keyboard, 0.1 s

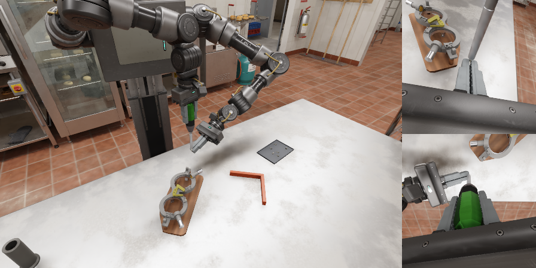R -47 401 647, 0 100 0, -70 0 -72, 33. L -37 556 655, -68 41 -61, -67 0 74, 2. Base. Camera 642, -1 59 81, 100 2 0

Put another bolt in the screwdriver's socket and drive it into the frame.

R> a1 q11 x32 L> r1 x2
